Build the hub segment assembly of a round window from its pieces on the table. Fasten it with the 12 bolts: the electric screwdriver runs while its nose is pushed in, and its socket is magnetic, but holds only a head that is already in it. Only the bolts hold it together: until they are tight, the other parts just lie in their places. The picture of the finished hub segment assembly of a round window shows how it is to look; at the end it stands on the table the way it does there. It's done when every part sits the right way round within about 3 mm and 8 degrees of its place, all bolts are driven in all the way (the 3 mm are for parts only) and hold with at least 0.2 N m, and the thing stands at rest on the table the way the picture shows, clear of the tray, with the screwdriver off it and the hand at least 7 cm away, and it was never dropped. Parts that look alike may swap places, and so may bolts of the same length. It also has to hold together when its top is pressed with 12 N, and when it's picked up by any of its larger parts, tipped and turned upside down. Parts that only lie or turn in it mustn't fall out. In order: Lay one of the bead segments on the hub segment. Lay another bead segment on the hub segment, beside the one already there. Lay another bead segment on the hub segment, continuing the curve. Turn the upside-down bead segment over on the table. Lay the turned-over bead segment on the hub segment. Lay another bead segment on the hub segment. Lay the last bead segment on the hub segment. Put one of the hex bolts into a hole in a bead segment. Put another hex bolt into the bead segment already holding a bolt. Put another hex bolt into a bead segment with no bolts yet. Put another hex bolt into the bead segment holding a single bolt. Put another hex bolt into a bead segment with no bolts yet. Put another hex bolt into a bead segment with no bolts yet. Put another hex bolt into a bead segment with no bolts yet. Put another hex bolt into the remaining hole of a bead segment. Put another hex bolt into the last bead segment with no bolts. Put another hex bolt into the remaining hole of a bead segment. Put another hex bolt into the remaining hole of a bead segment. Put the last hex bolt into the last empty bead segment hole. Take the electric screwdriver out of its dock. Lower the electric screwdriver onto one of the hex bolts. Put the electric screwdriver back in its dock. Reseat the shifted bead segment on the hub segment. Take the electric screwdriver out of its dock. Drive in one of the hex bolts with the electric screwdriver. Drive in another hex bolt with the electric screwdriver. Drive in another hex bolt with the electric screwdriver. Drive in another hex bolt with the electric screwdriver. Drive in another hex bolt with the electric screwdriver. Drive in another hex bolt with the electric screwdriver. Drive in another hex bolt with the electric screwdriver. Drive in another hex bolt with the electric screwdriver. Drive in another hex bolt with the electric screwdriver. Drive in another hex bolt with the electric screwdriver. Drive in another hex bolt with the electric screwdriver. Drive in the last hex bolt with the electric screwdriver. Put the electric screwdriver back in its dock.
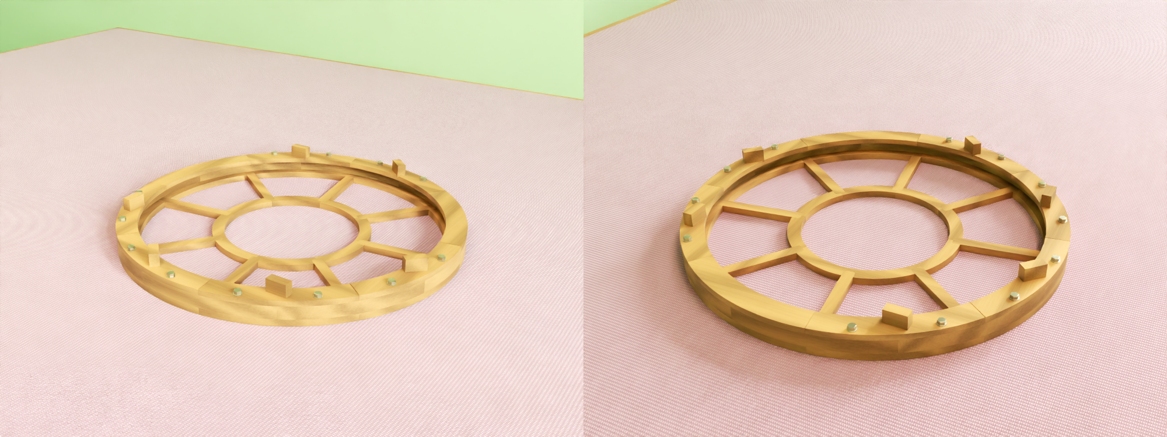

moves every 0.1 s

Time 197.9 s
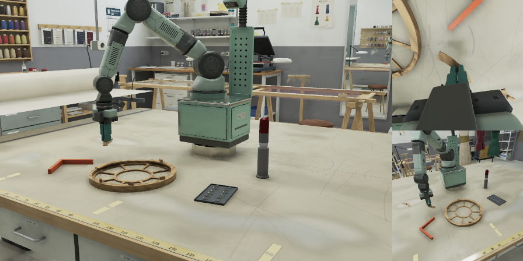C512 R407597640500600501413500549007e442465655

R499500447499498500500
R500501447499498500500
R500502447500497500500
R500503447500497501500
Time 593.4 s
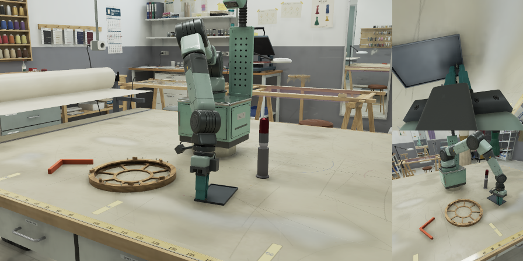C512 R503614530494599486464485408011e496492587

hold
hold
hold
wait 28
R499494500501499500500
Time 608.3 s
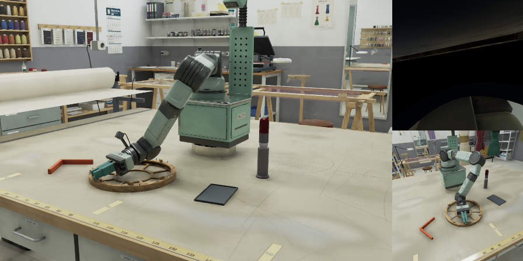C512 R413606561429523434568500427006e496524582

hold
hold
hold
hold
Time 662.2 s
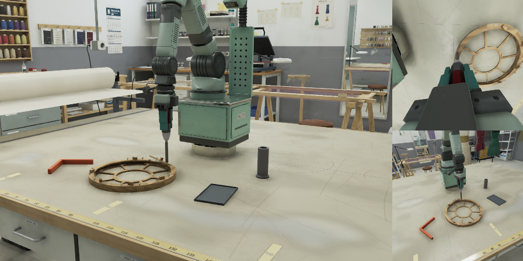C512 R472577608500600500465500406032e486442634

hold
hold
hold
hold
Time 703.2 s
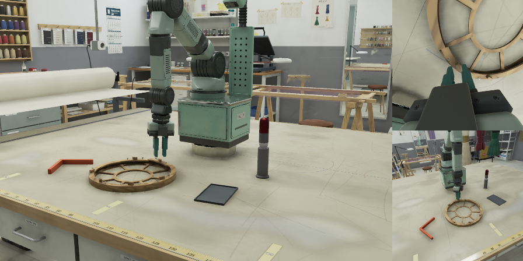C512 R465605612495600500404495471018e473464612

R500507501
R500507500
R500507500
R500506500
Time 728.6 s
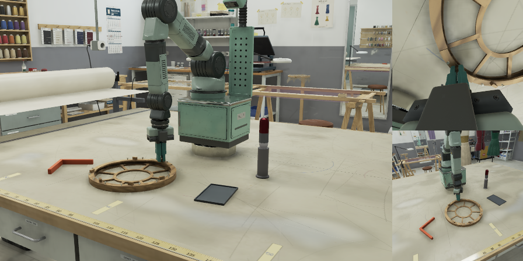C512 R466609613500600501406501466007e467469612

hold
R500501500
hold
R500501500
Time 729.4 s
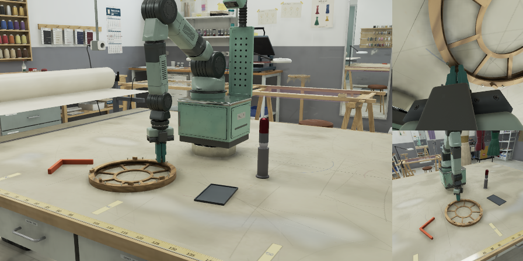C512 R466610612500600501406500466007e467469612

hold
hold
hold
hold
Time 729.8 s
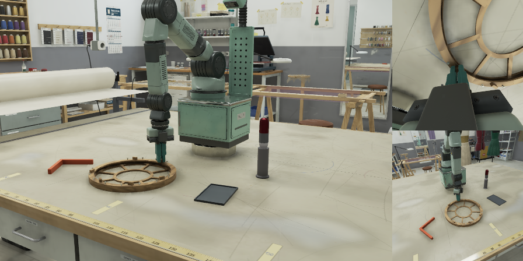C512 R466610612500600501406500466007e467469612

hold
hold
hold
hold
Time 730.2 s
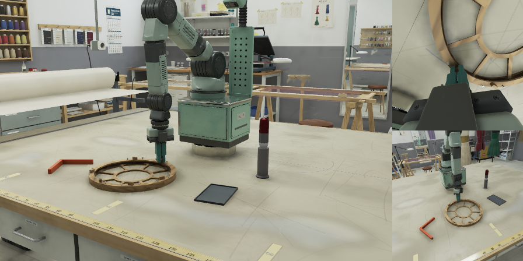C512 R466610612500600501406501466007e467469612

hold
hold
hold
hold
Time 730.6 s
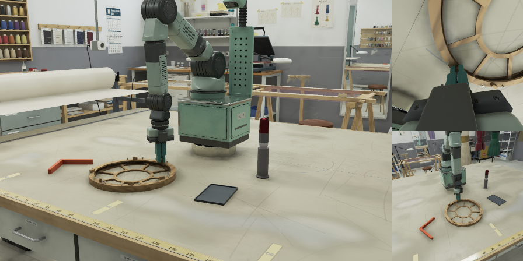C512 R466610612500600501406501466007e467469612

hold
hold
hold
hold
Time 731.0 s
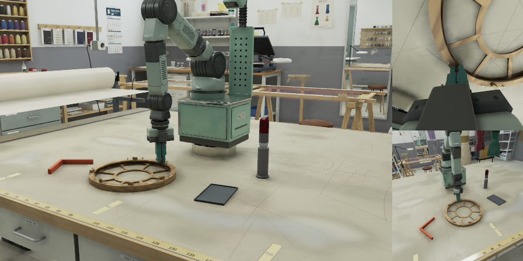C512 R466610612500600501406501466007e467469612

hold
hold
hold
hold
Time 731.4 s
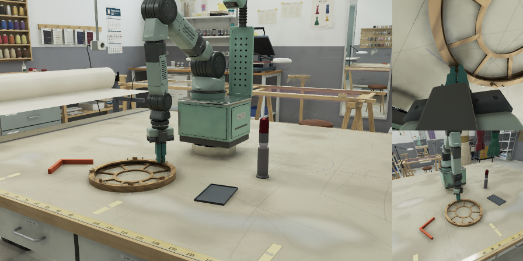C512 R466610612500600501406501466007e467469612

hold
hold
hold
hold
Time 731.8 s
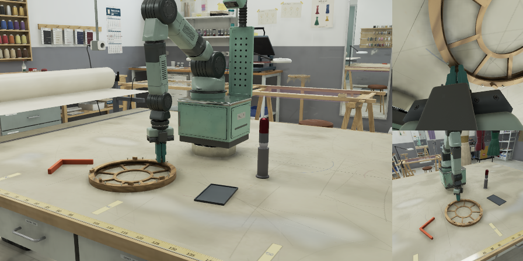C512 R466610612500600501406501466007e467469612

hold
hold
hold
hold
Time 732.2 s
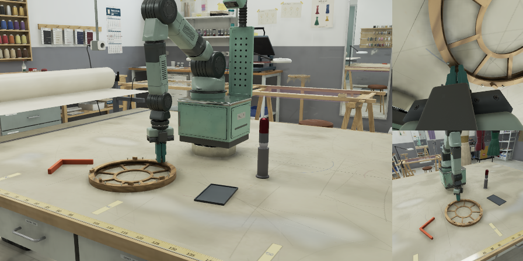C512 R466610612500600501406500466007e467469612

hold
hold
hold
hold
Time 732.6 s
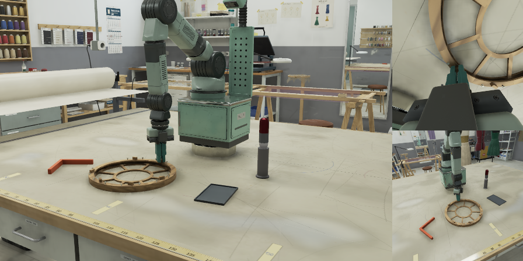C512 R466610612500600501406501466007e467469612

hold
hold
hold
hold
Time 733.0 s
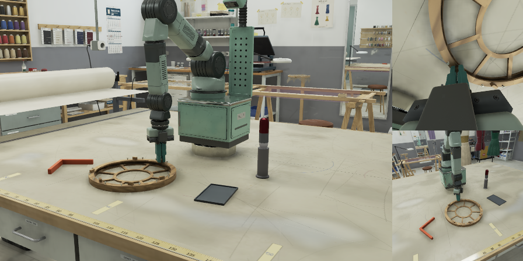C512 R466610612500600501406501466007e467469612

hold
hold
hold
hold
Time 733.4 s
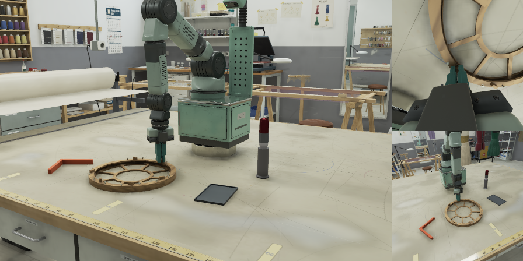C512 R466610612500600501406501466007e467469612

hold
hold
hold
hold
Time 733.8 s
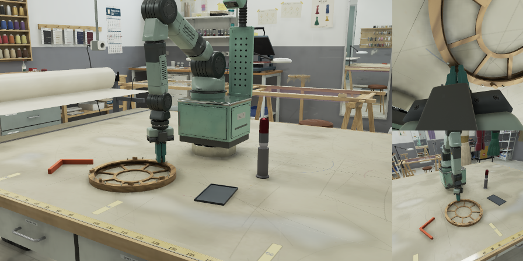C512 R466610612500600501406501466007e467469612

hold
hold
hold
hold
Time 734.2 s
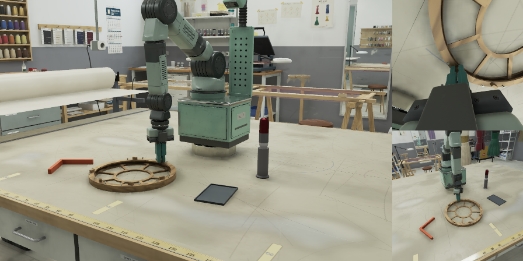C512 R466610612500600501406501466007e467469612

hold
hold
hold
hold
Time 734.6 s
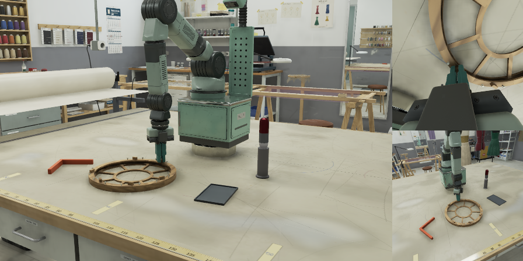C512 R466610612500600501406501466007e467469612

hold
hold
hold
hold
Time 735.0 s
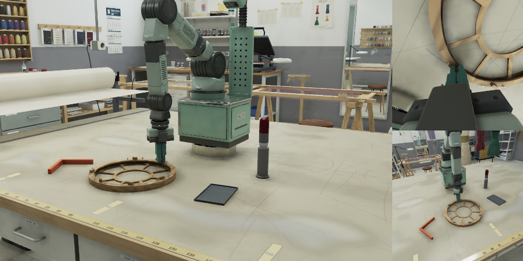C512 R466610612500600501406501466007e467469612

hold
hold
hold
hold
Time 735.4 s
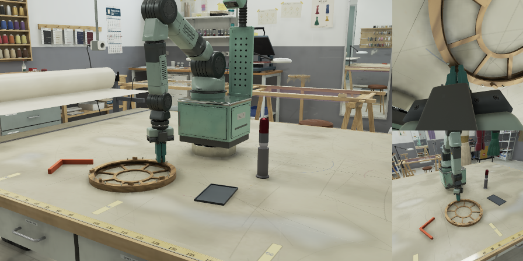C512 R466610612500600501406501466007e467469612

hold
hold
hold
hold
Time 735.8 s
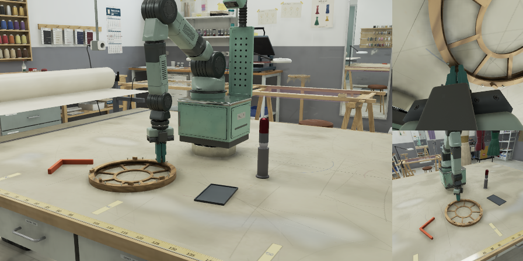C512 R466610612500600501406501466007e467469612

hold
hold
hold
hold
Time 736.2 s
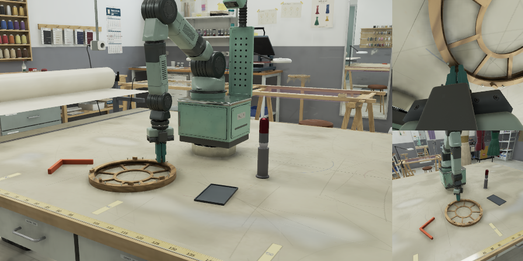C512 R466610612500600501406501466007e467469612

hold
hold
hold
hold
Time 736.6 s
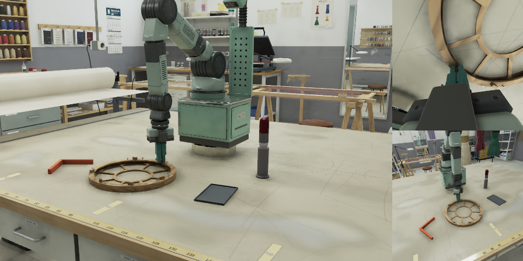C512 R466610612500600501406501466007e467469612

hold
hold
hold
hold
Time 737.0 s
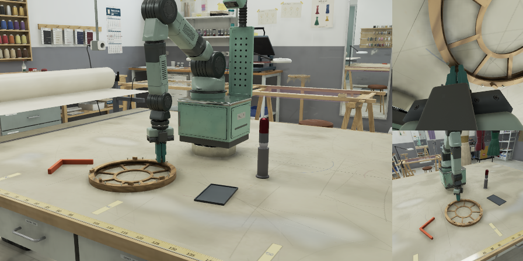C512 R466610612500600501406501466007e467469612

hold
hold
hold
hold
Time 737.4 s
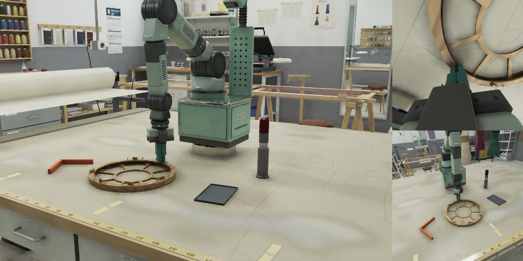C512 R466610612500600501406501466007e467469612

hold
hold
hold
hold
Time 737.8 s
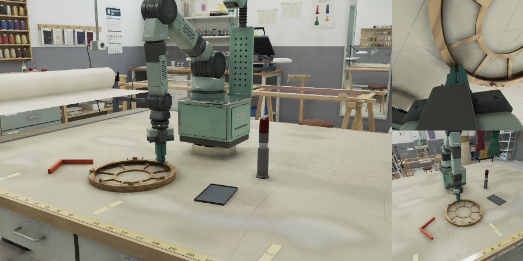C512 R466610612500600501406501466007e467469612

hold
hold
hold
R500501500500500500514
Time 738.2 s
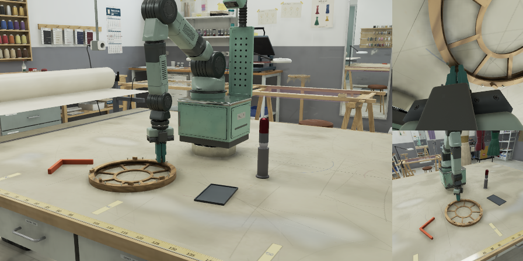C512 R466610612500600501406501466007e467469612

R500500500500500500509
hold
hold
hold
hold
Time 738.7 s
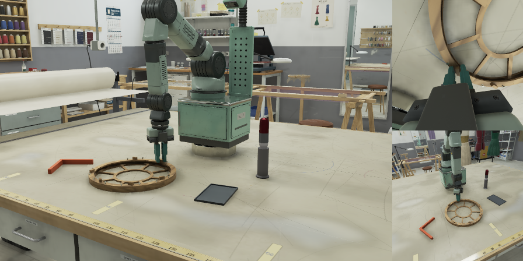C512 R466610612500600501406501466016e467469612

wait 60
R500496500
R501487500
R503476496500501500500
R509467487500503500500
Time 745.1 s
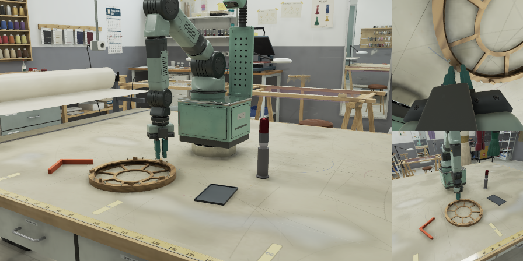C512 R466605612500600501406500466016e470464614

R517464477500506500505
R524469467500508500500
R529476463500509500508
R534480465500510500500
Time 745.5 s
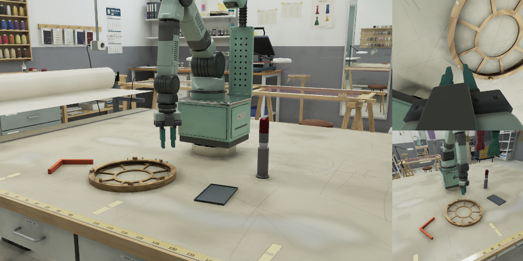C512 R475592600500600501403500476028e485454617

R539481469500510500508
R543480476500510500500e545488501
R546479482499510500508
R548478488499510500500
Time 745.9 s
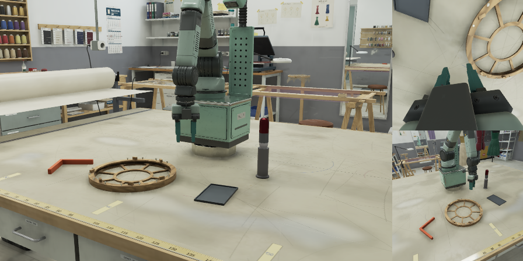C512 R493583589500600501400500491044e503448617

R550477491500510499508
R551477492500510499500
R544481492500508500500
R526490496500505500500
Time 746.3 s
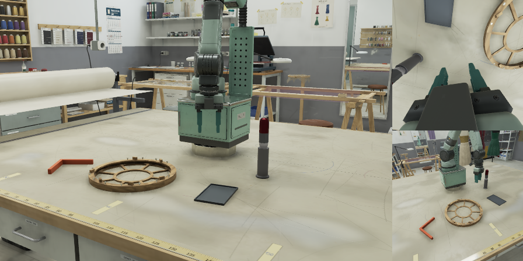C512 R513574585500600500400500505052e519443623

R508497499e499498502
R506497500500501500500
R524489499500504500504
R543482498500508500500
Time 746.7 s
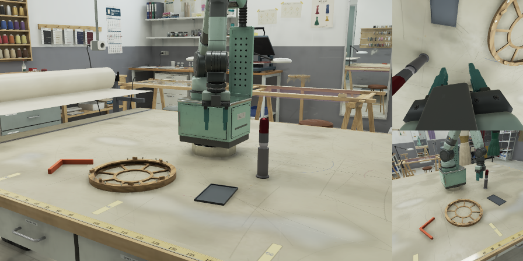C512 R519571585500600500400500509052e522442626

R550480499500510500500
R551480499500510500500
R551480499500510500497
R550480498500510499500
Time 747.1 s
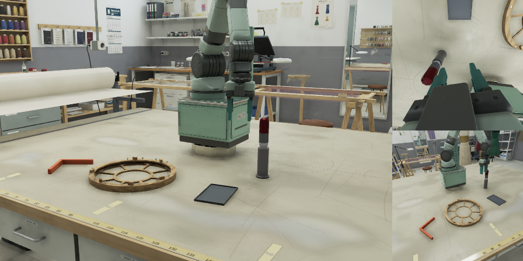C512 R540563584499600500403499523056e532440634

R546483498500509499500
R542488498500508500500
R532494499500505500500e508502500
R519500500500503500500
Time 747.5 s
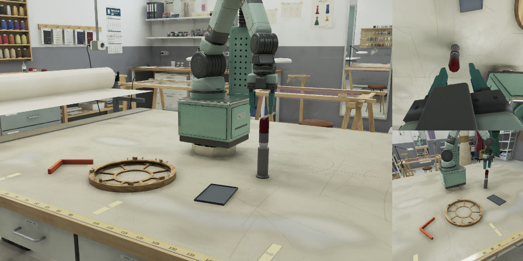C512 R557557584500600500406500534053e538440636

R507501500
hold
hold
R500500500
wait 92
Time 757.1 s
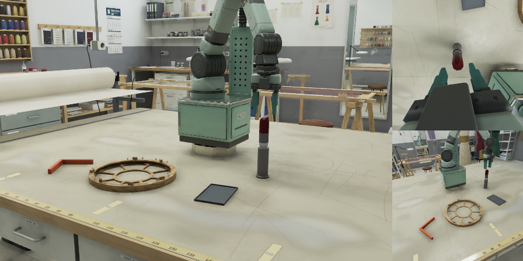C512 R559558584500600500406500535053e538440636

R500504500
R500510500500500499500
R500518500500500499503
R500525499
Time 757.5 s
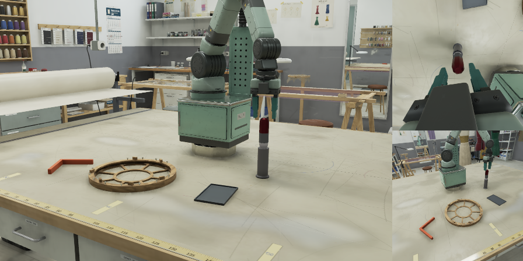C512 R559563583501600500406500535056e539442634

R500529500500500500494
R499530500
R499528499500500500487
R500524498
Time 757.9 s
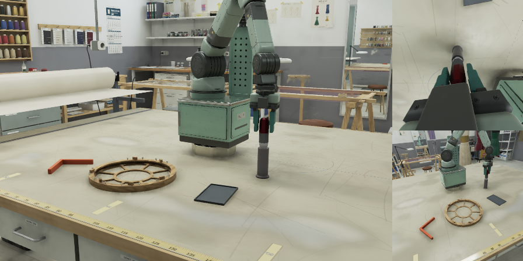C512 R559575583500600501406500535043e543447626

R501519499
R501513500
R500509501500500500496
R500505501
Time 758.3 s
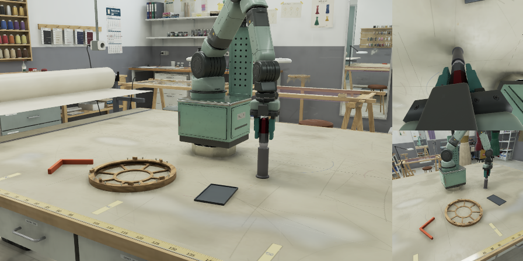C512 R559580583500600501406500535039e545451622

hold
hold
R500500500500500500460
hold
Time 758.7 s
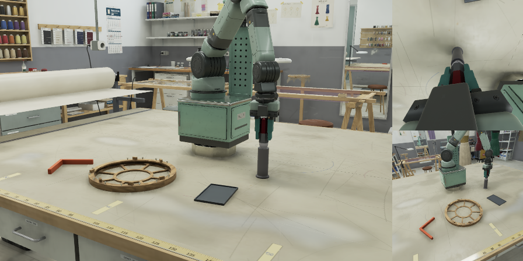C512 R559581583500600501406500535032e545451621

R501500500
hold
hold
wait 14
R501496500
